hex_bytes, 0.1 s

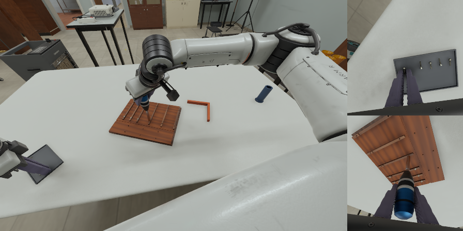R -130 328 362, -37 84 39, -72 0 -69, 37. L -502 479 125, 0 100 0, -83 0 55, 8. Base. Head -20 50. Camera 494, 0 77 64, 100 0 0

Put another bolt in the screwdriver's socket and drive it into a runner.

7F87FA80A800800800C91800800800800800800FD3800800800800800
